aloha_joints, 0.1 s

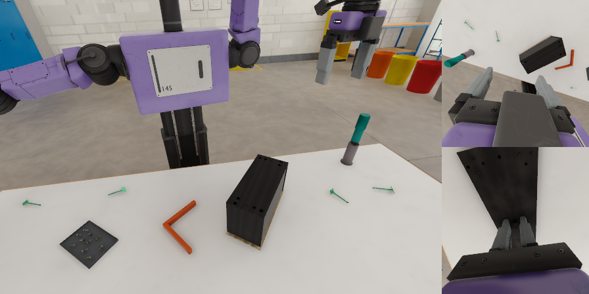R joints 39 85 103 58 -39 -57 -52, 381 -689 788, 24 11 -96, -40 92 0, 22. L joints 169 -8 -16 100 36 -86 7, 465 311 1202, 0 0 -100, 0 -100 0, 94. Torso joints 792. Base. Camera 824 -102 1334, -79 25 -56, 33 94 -4
[2.956, -0.133, -0.278, 1.742, 0.622, -1.499, 0.122, 1.00, 0.676, 1.480, 1.796, 1.009, -0.679, -1.000, -0.914, 0.24, 0.792, 0.000, 0.000, 0.000]

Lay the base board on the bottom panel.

[2.955, -0.133, -0.278, 1.742, 0.622, -1.499, 0.122, 1.00, 0.676, 1.479, 1.797, 1.007, -0.678, -1.001, -0.914, 0.00, 0.792, 0.000, 0.000, 0.000]
